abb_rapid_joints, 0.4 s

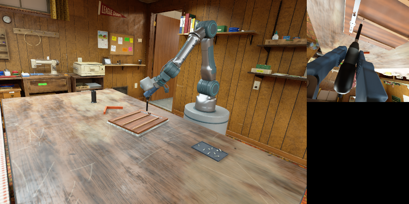R joints 2 12 127 -63 47 118, 479 -179 933, 18 -66 -73, 96 29 -2, 31. Torso joints 54. Base. Camera 1193 682 1213, -64 -71 -28, -75 66 7
MoveAbsJ [2.2,11.9,126.5,-63.3,46.6,118.3], vmax, fine, tool0;
g_MoveTo 30.7;
Set_torso [54.2];
Set_base [0.0,0.0,0.0];

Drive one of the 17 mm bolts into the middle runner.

MoveAbsJ [1.6,12.1,126.5,-63.2,47.0,118.6], vmax, fine, tool0;
g_MoveTo 21.4;
